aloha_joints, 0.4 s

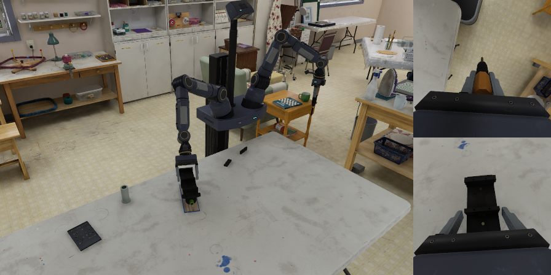R joints 74 45 25 81 43 5 91, 456 -691 106, 63 -31 -71, -43 -90 1, 87. L joints -16 14 -43 96 -10 65 -7, 402 398 303, -1 0 -100, -25 97 1, 28. Torso joints 549. Base. Camera 1535 -1383 1081, -69 52 -50, 60 80 1
[-0.280, 0.237, -0.745, 1.677, -0.175, 1.141, -0.122, 0.26, 1.296, 0.790, 0.433, 1.413, 0.747, 0.080, 1.592, 0.79, 0.549, 0.000, 0.000, 0.000]

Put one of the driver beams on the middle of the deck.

[-0.281, 0.235, -0.745, 1.676, -0.176, 1.143, -0.121, 0.00, 1.306, 0.772, 0.439, 1.431, 0.749, 0.083, 1.591, 0.79, 0.549, 0.000, 0.000, 0.000]
